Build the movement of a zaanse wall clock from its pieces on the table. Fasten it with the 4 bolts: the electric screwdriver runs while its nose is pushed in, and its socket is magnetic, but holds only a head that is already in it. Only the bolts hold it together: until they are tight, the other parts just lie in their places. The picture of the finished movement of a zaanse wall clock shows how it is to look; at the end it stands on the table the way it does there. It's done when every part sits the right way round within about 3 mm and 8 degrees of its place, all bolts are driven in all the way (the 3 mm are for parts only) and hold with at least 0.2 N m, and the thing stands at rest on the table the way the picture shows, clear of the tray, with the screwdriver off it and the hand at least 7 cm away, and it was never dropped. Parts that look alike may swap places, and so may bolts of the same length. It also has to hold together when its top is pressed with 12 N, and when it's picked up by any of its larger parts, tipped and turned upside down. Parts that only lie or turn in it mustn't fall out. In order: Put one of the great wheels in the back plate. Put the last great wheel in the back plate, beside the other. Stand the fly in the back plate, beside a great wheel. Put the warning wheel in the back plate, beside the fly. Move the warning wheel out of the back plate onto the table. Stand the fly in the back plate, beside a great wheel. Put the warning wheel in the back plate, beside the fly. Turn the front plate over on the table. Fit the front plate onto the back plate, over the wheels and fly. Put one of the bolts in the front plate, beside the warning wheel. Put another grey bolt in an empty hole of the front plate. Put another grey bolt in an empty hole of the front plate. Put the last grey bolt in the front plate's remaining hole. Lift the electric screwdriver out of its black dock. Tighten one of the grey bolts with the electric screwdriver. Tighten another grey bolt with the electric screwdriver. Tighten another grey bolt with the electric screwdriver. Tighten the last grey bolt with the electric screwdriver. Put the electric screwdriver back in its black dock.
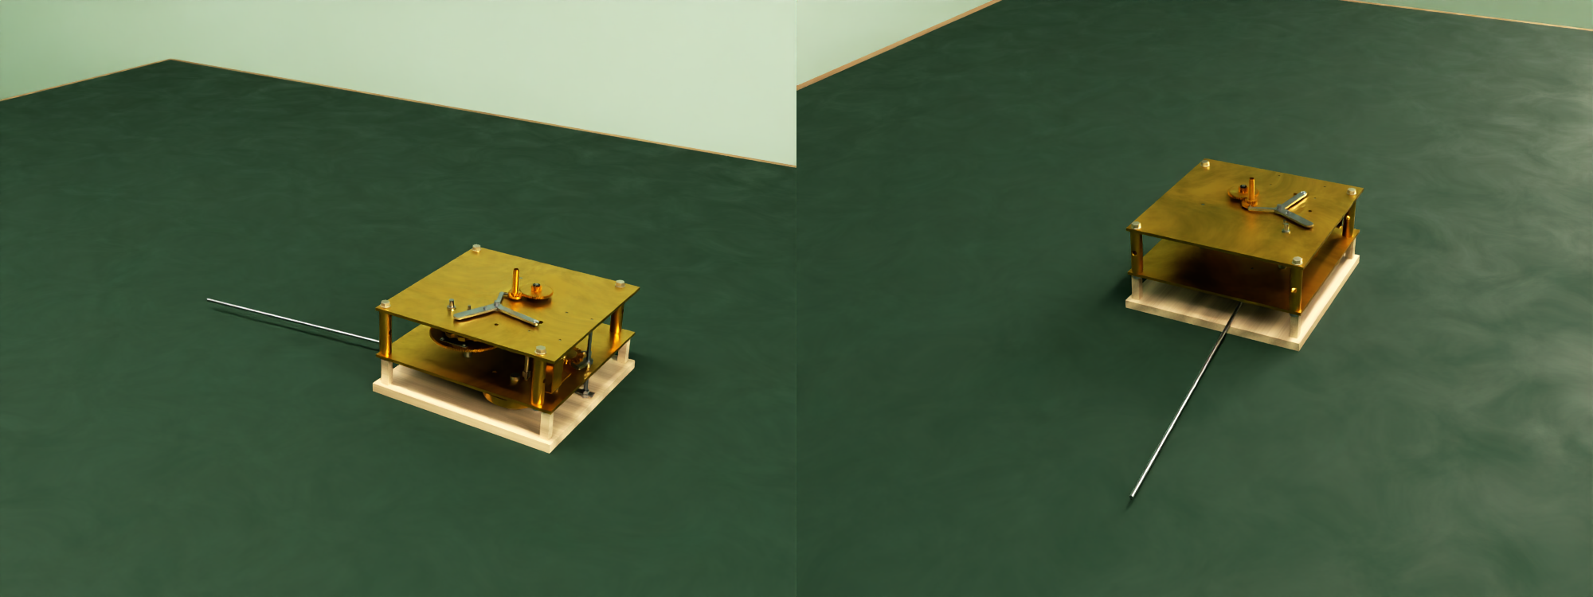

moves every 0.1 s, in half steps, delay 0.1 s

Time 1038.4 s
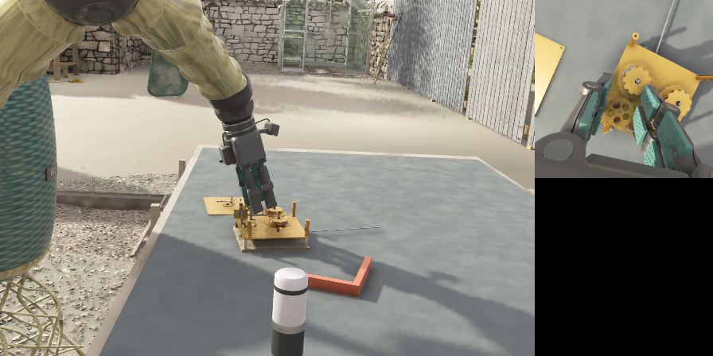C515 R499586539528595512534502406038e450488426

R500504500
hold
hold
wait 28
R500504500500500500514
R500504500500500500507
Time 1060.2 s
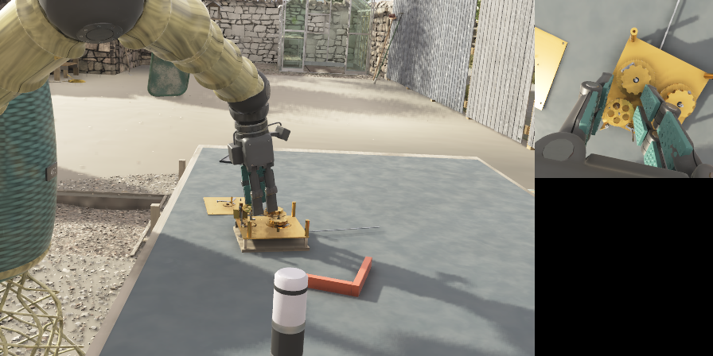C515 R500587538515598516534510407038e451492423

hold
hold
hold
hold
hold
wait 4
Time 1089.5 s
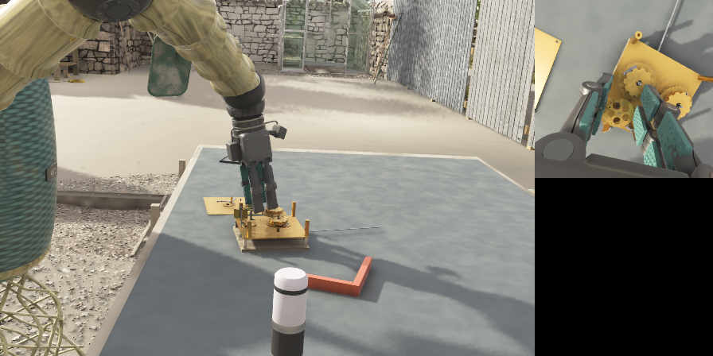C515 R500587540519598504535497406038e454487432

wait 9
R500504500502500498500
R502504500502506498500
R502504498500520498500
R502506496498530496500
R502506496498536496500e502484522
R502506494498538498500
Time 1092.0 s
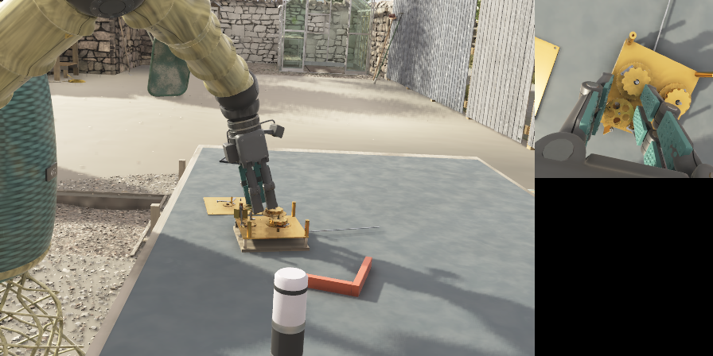C515 R500587540524597506531498405038e452486431

R502504496498536496500
R502504496498536498500e504486522
R502504494502536498500
R500504494504528496500
R500504500502500496500
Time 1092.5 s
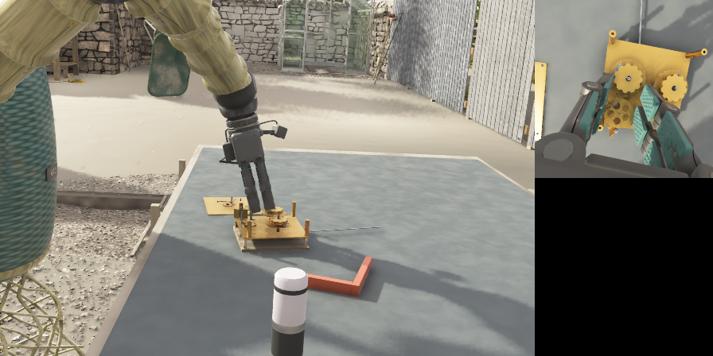C515 R500587539526596497502497400038e452481436

R500506504502474498500
R500506504500466498500e500520476
R498506504500464498500
R498506506500464498500
R498506504500468498500
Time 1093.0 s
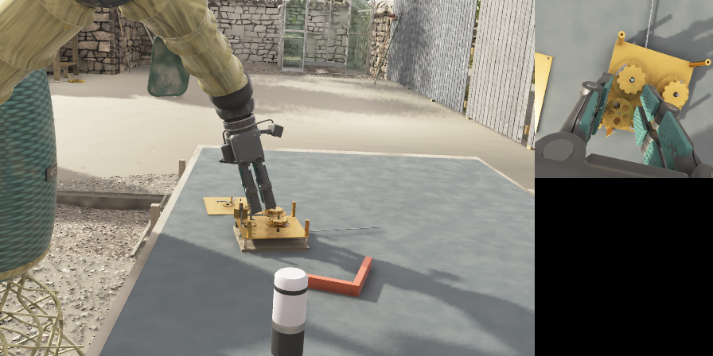C515 R500587539529596503520497402038e452483432

R500506502500482498500
R500506500500494500500
hold
hold
hold
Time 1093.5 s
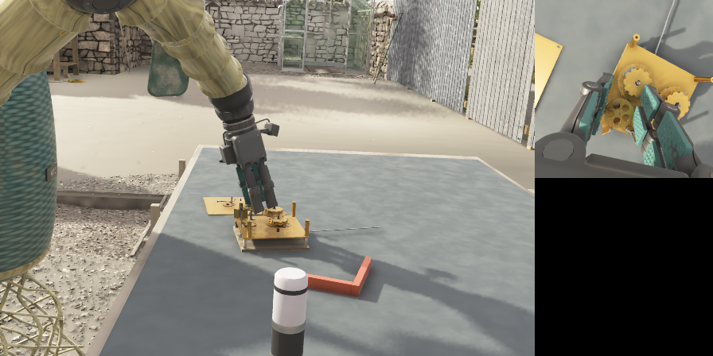C515 R500587540529595508535497406038e451484430

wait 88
R500504500
R500502500500502498500
hold
hold
R500502500
hold
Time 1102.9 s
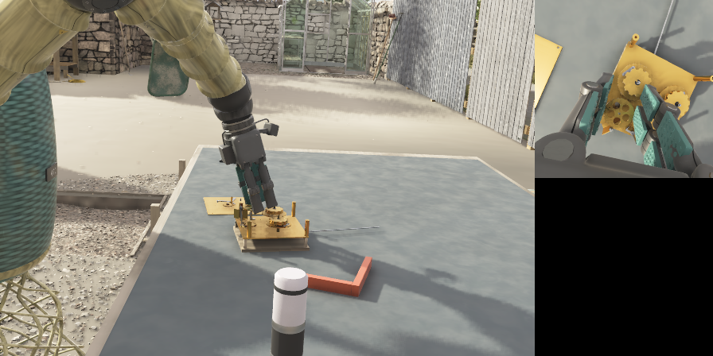C515 R500587540530595508534497406038e451484430

hold
hold
hold
hold
hold
hold
hold
hold
hold
hold
hold
hold
hold
hold
hold
hold
hold
hold
hold
hold
hold
hold
hold
hold
hold
hold
hold
hold
hold
hold
hold
hold
hold
R498502500
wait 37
R500504498
hold
R500504500500500500500
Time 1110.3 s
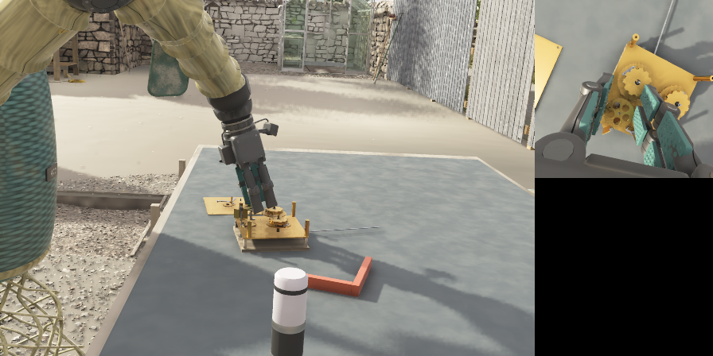C515 R499587540530595508534497406038e451484430

hold
hold
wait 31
R498502500500498500500
R498502500502496498500
hold
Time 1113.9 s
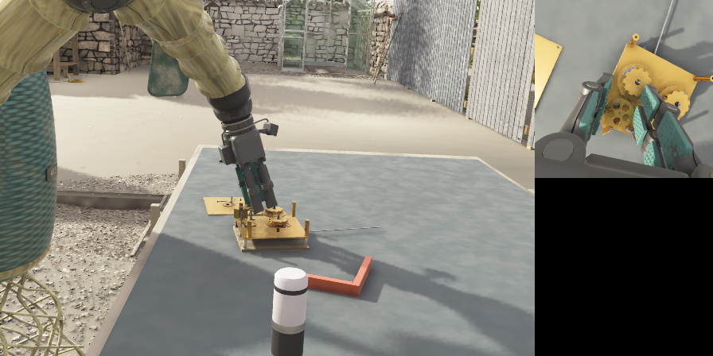C515 R499587540530595508534497406038e450484429

hold
hold
hold
hold
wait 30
R500502500500500500515
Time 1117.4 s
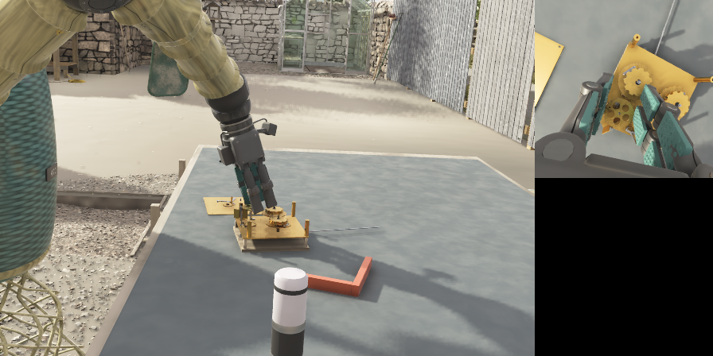C515 R499587540531595509535498407038e450484429

R500502500500500500507
hold
hold
R500500500
hold
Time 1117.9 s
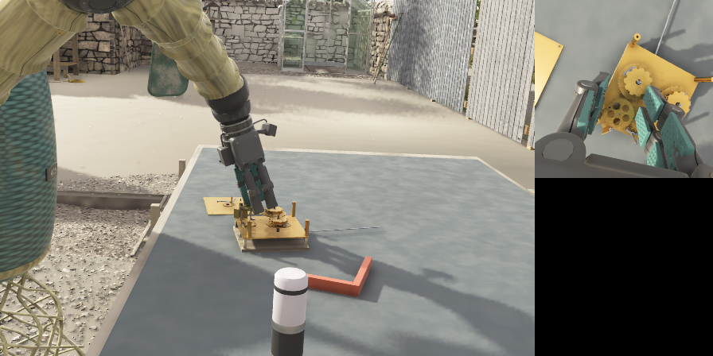C515 R499587540531595509535498407045e450484429

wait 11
R500496500e502506494
R500494500500500500504
R500490500
R498486500
R496480500
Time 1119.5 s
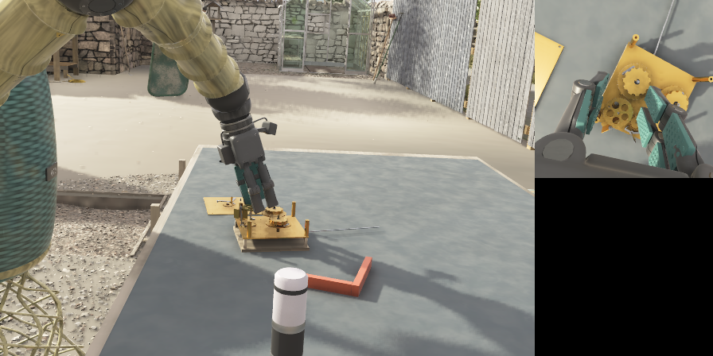C515 R499586540531595509535498407049e450485428

R492480497500500502510
R483484491498500506500
R473492484499500508508
R460502479497500510500
R454508473497500514507e488510475
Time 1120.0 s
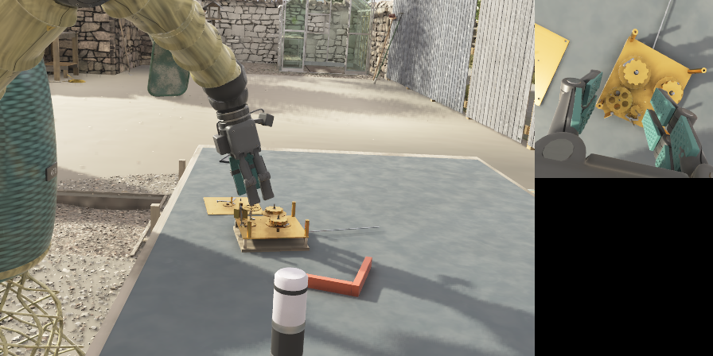C515 R496581538527596509535499407070e447483425

R456510475497500514500
R464510479497498510500
R473508486499498508503
R483504493498500506500
R494502496
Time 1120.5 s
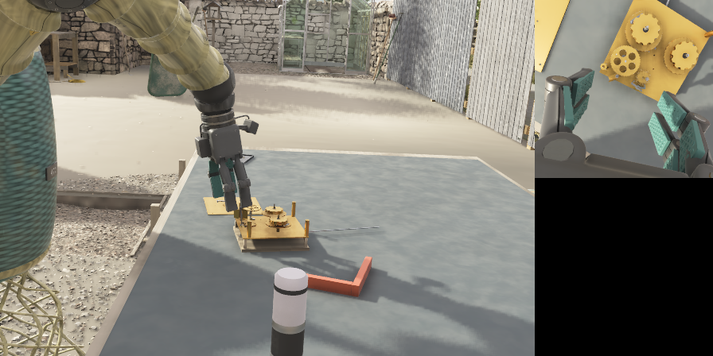C515 R485584531518598507536500407080e443484420

hold
hold
hold
hold
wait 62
R500496502500502500500
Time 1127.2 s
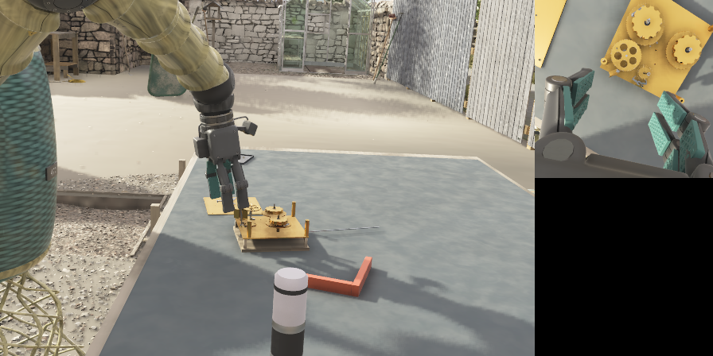C515 R484584531516598506536500407080e443484420

R500488502500504500500
R499482508502510502497
R497480516502520504500e501490512
R498484524504534504495
R498488534506546506500
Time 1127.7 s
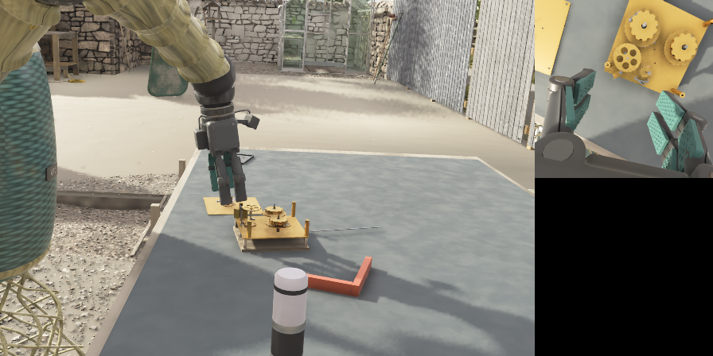C515 R484580533515599506524502403073e443483421

R495490538507554508496e515472545
R495496540505558508500
R497500542507560508496
R497500544507562508500e510474553
R495500542504562506495
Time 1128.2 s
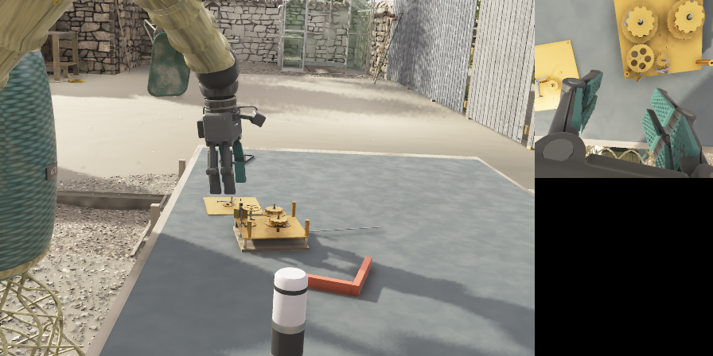C515 R483579546511599504464508407063e447473437

R497500542504560506500e508472558
R497498544504560506496
R497498542505560508500
R495498542502560506495e502476556
R495500542502562506500
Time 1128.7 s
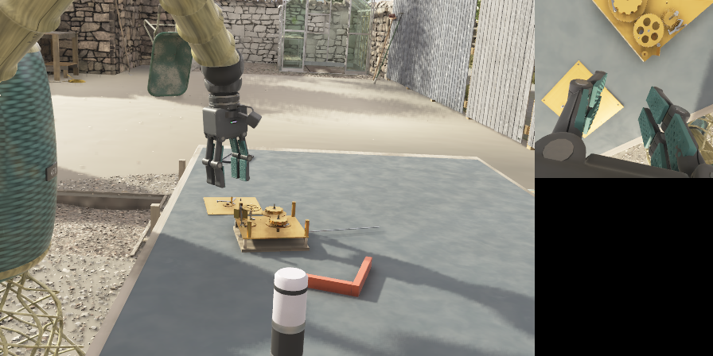C515 R482579556507600503422507438049e448466451

R495500542502562506496
R495500540502560506500
R497500542500560504496
R497500542500562504500e493476565
R497506540500556504496
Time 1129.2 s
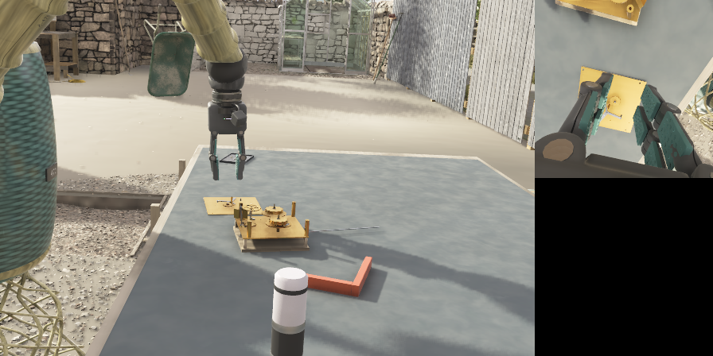C515 R481579568503600500400503493039e447458469

R498520532500548504500
R498532524500536504500
R497540518500524502500
R499540510500512500500
R498534504500504500500
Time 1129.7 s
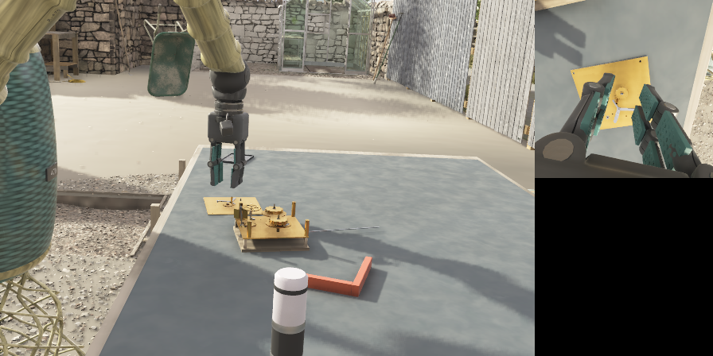C515 R480587575500600500404500529035e447456484

R498522500
hold
hold
hold
hold
hold
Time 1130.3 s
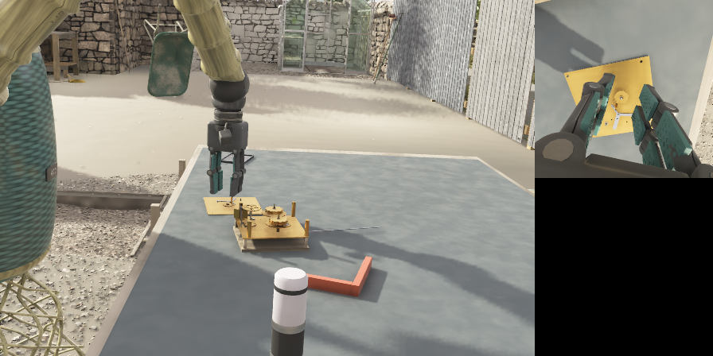C515 R480591575500600500404500529035e449457487

R500500500
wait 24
R500504500500500500503
R500510500500500500503
R498518500500500500496e512510501
R498524500500500502500
R500528498502500502500
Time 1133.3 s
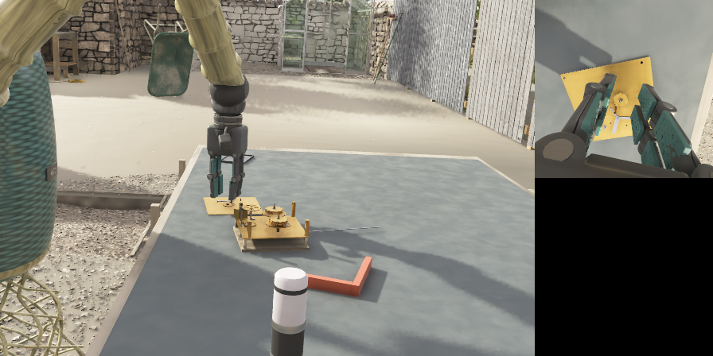C515 R480594575500600500404500529032e450459488

R500528500
R498522500
R498514500
R500506500500500500503
hold
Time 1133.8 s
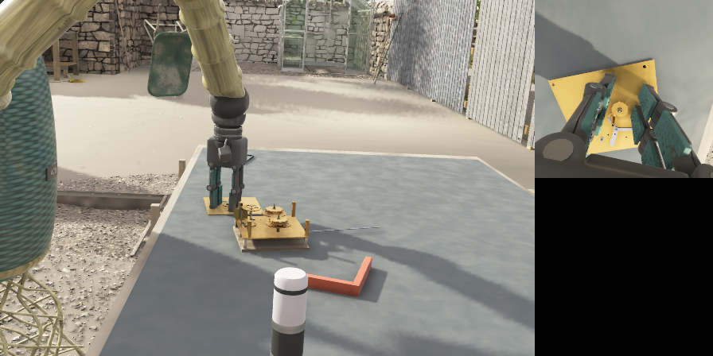C515 R480600575499600501404499529033e453461490

R500500500500500500495
hold
hold
R500500500500500500506
hold
hold
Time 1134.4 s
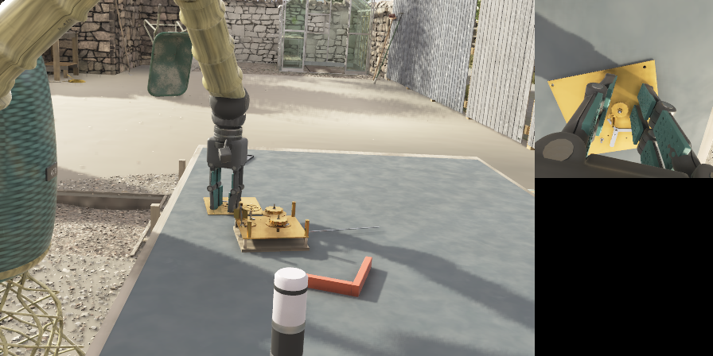C515 R480600575499600501404499529031e453462490

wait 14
R500502502
hold
R500504500
hold
R500500500
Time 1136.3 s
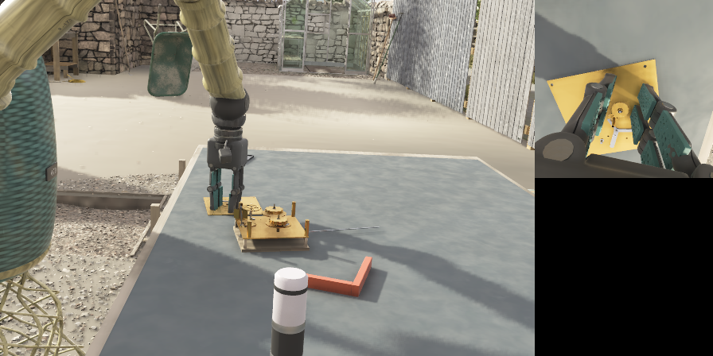C515 R480600575499600501404499529031e453462490

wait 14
R500502500
hold
hold
hold
hold
hold
hold
hold
hold
hold
hold
hold
hold
hold
R500504500
hold
hold
hold
